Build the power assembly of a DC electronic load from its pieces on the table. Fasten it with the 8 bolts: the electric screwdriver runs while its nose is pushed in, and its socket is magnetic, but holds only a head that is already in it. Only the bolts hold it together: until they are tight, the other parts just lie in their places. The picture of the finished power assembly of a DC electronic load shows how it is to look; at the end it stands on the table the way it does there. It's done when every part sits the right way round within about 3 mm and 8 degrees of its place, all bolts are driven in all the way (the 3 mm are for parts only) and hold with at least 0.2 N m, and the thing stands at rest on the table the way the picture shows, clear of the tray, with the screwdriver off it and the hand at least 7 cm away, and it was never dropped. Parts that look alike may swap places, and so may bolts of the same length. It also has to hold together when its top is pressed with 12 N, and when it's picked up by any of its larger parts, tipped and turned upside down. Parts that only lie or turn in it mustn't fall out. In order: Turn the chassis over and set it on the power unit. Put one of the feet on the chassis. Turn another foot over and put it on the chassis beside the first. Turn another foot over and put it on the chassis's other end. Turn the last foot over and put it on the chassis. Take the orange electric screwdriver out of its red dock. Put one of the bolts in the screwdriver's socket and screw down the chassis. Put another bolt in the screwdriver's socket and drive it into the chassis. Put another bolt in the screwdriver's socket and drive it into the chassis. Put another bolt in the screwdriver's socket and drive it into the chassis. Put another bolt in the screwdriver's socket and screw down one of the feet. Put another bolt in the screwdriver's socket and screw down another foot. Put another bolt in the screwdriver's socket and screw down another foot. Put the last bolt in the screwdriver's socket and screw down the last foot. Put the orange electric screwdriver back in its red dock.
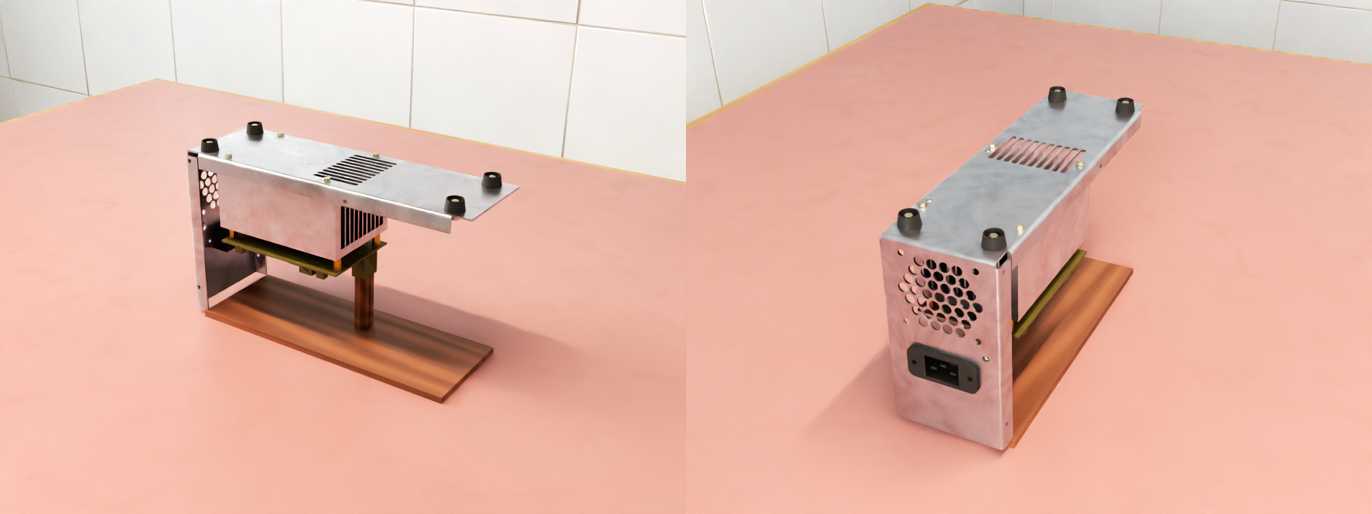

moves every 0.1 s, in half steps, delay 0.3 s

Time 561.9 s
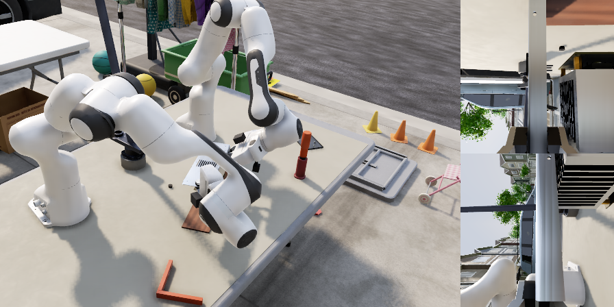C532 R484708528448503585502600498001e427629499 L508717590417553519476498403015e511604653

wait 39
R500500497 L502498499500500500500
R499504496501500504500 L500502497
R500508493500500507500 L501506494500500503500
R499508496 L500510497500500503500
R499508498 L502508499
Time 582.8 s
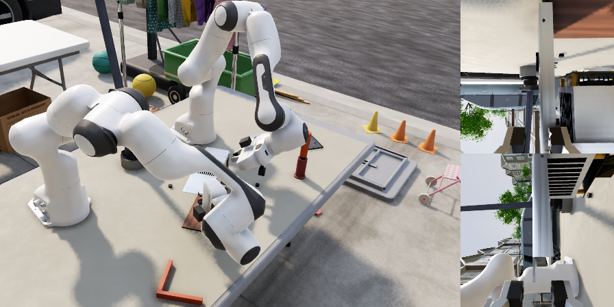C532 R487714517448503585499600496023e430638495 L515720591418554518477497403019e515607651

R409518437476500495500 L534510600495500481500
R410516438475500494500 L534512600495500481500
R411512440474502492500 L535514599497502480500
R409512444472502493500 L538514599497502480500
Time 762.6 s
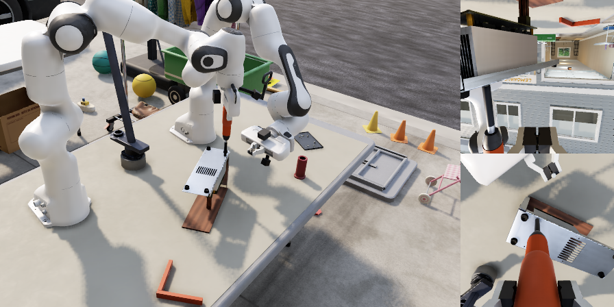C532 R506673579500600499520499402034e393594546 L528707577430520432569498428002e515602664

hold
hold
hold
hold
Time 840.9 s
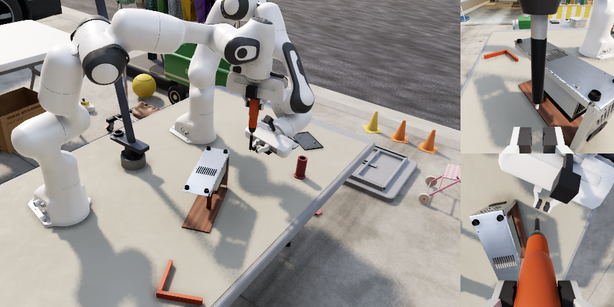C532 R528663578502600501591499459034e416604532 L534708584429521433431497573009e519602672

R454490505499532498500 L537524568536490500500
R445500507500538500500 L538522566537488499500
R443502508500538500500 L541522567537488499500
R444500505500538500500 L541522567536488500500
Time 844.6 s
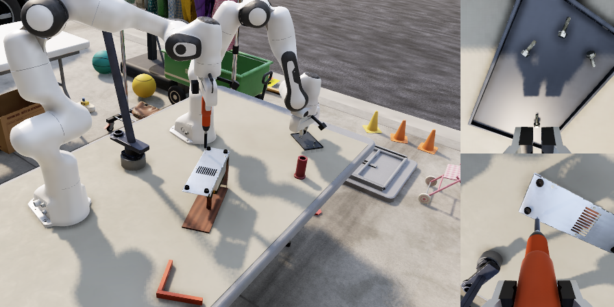C532 R488667584501600499520498402034e371593561 L598748692500600499432499427007e529608685

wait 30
R500500500 L500504500
R500502500e496502508 L500514500e510508507
R500504500 L500520500
R500504500 L500518503500502500500
R500504497 L500512500500502500500
R499504498 L500508500
R500504500 L500508497
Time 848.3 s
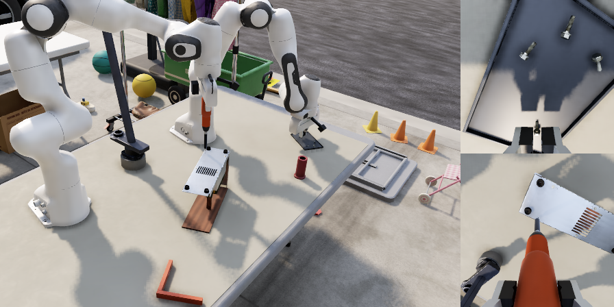C532 R488668584501600499520498402034e371594562 L598751692500600499432499427007e531609686

R500504500 L499506498
R500504500 L500506500
L500504500
R500502500 L500504500
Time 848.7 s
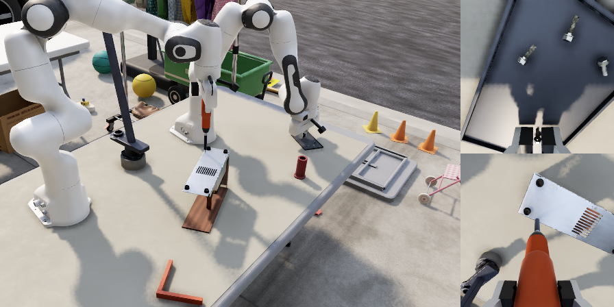C532 R488669583501600499520498402034e371593562 L598753692500600499432499427007e533611686

R500502500 L500502500
L500504503
R500500500
L500502500
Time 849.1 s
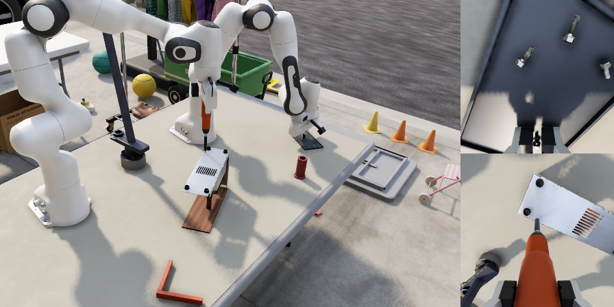C532 R488670583501600499520498402034e371593562 L598754692500600499432499427007e533611686

hold
L500502500500500500493
hold
hold
hold
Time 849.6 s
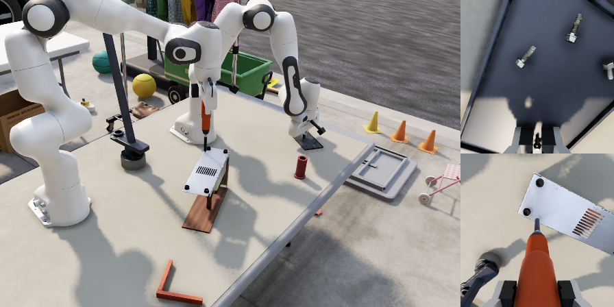C532 R488670583501600499520498402034e371593562 L598754692500600499432499427007e534612686

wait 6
L500498500
L498492501
L498482501
L500474500
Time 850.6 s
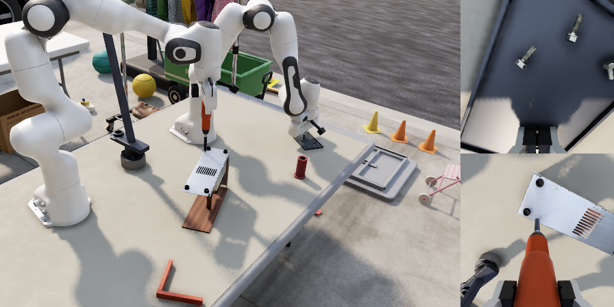C532 R488670583501600499520498402034e371593562 L598754692500600499432499427002e534612686

L500478500
L500488500
hold
hold
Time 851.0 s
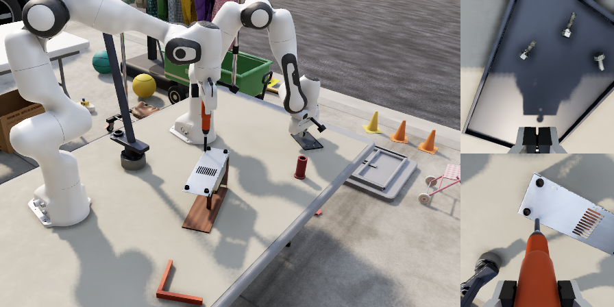C532 R488670583501600499520498402034e371593562 L597750693500600499432499427002e531610686

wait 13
L499494496498498501500
R500500500 L493482485498494504500
L485470471493490508500
R500502500 L474468449490482513500
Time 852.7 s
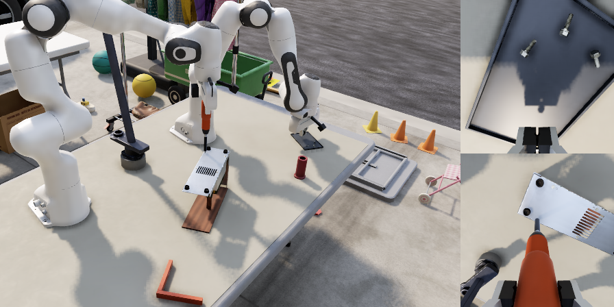C532 R488670583501600499520498402034e371593562 L597749693500600499432499427002e530609686

R500504500 L464472437486476518500
R500504500 L457474427484474522500
R500504500 L455474431485472524500
R500506500 L456474430485474524500
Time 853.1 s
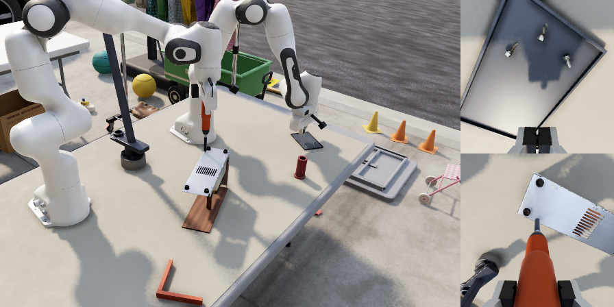C532 R488671583501600499520498402034e371593562 L595745687495600494438492422002e526605685

R500508500 L458476429487474525500
R500508500 L456476430488474527500
R500508500 L456476430489474526500
R499510498 L456476430489476526500
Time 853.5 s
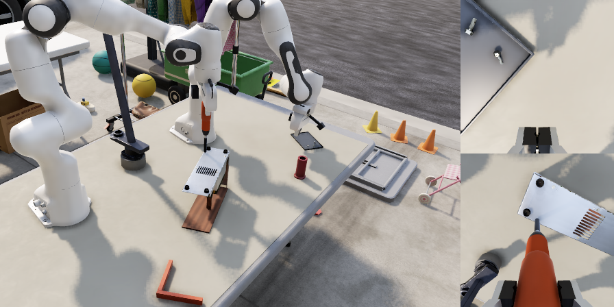C532 R488671583501600499520498402034e372593562 L586739672482597482457476413002e520601683

L456476430489476529500
L458474432490476530500
R500508500 L459474433492476529500
L458474429493478530500
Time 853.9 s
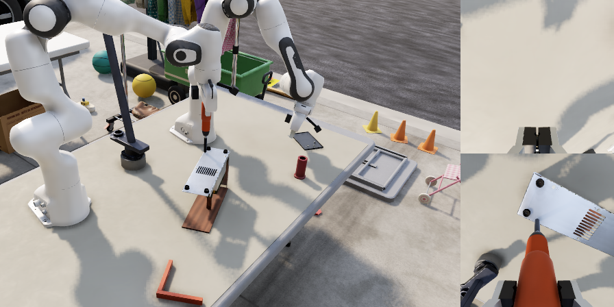C532 R488672583501600499520498402034e372593562 L577734657470591470479463409002e515599681

L458472429493478530500
L461472429494480532500
L462472431494480532500
R500508500 L461472429496480534500
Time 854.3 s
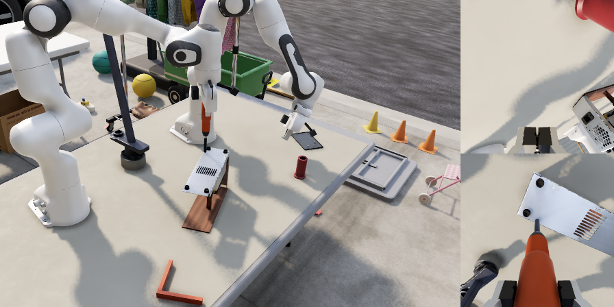C532 R488672583501600499520498402034e372593561 L568729643458581459504456410002e513598679

L461470429496480534500
L460470428496482534500
L458472429496484534500
L457472427497484535500
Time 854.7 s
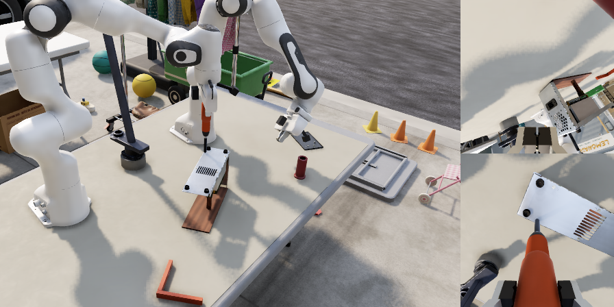C532 R488672583501600499520498402034e372593561 L560723628448569450527457414002e512598677

R500508500 L458472429500486536500
L458472429500486536500
R499508498500500497500 L459474430500488536500
R499508498 L459474430498488537500
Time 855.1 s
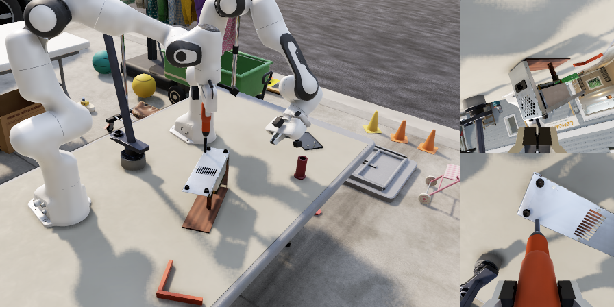C532 R488672583501600499520498402034e372593561 L551717613440554441547465419002e512598674

L461474429499490538500
R500508500 L462474428501490537500
L461476429501492534500
R500508500 L453482432501494527500
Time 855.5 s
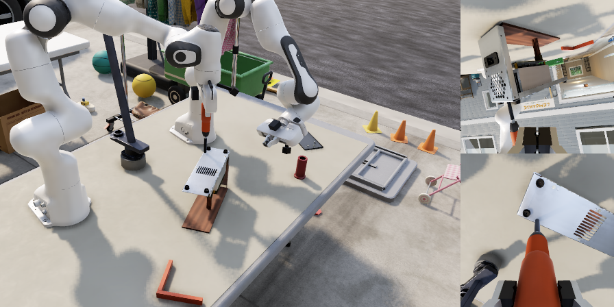C532 R488673583501600499520499402034e372593561 L543711599433538436561479424002e513599671

L451492442499496518500
R500508500 L455500454499498511500
L470504470
R500508500 L486504485
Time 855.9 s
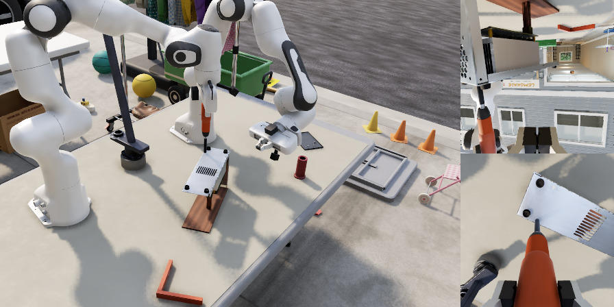C532 R488673583501600499520498402034e372593561 L535706584430523433569496427002e516601667

hold
R500510500
hold
hold
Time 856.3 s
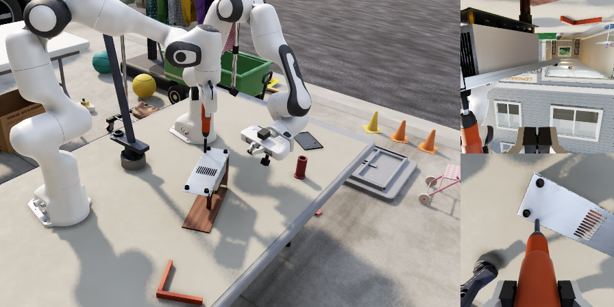C532 R488673584501600498520498402034e372593561 L528707577429519432569499428002e516602665

hold
hold
hold
hold
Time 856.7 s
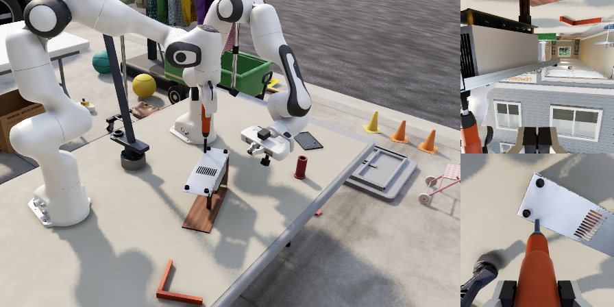C532 R488673584501600498520498402034e372593561 L528707577429519432569499428002e516602665

hold
hold
hold
hold
